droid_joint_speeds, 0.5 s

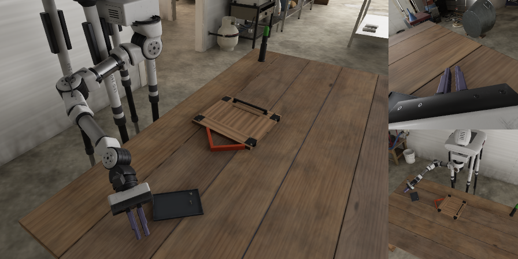R joints 105 79 -101 89 -142 21 46, 693 -565 37, 78 -44 -45, -49 -87 0, 11. Torso joints 568. Base. Camera 1021 -815 672, -44 67 -60, 83 55 0

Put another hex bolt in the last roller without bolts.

[0.00, 0.00, 0.00, 0.00, 0.00, 0.00, 0.00, 0.90, 0.000, 0.000, 0.169, -0.002]
